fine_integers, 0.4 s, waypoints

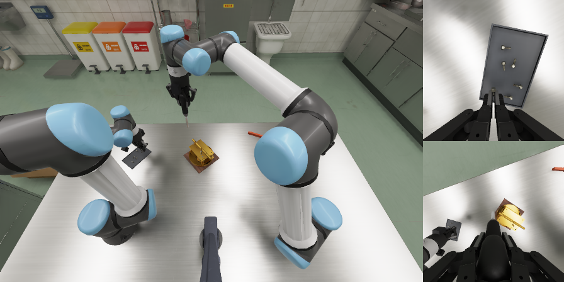R 515 118 353, 1 0 -100, -31 -95 0, 35. L 464 398 49, -4 -4 -100, 43 90 -5, 3. Camera -86 -1 856, 60 -1 -80, -2 -100 0
51451,11792,35300,-30996,4970,-173,3508,46439,39804,4946,-6899,-30332,749,262

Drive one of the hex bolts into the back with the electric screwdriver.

52235,12609,34086,-30938,4816,-139,2510,49637,33274,5426,-3066,-27685,4652,0
